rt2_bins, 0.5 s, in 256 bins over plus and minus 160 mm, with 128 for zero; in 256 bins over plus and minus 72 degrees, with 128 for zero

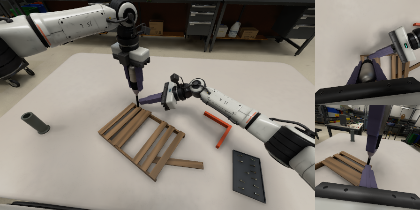R 553 126 72, 5 90 -44, 100 -5 0, 0. L 559 147 159, 1 0 -100, -40 -92 0, 36. Base. Head 6 48. Camera 149 9 509, 66 7 -74, 11 -99 0

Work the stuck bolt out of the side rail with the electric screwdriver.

0 113 138 123 125 128 128 255 127 128 127 128 128 128 254 128 128 128 128 128
